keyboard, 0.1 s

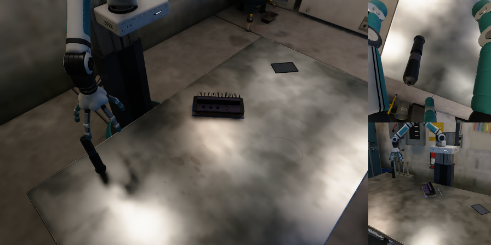R -324 693 610, 0 100 0, 34 0 -94, 158, tips 0 -90 146, 85 -28 146, 52 72 147, -52 72 147, -85 -28 146. Base. Camera 973, -1 76 65, 100 1 0

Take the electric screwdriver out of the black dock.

> a1 s3 x19 thumb 0 10 2 index -14 4 3 middle -9 -12 3 ring 9 -11 4 little 15 4 3
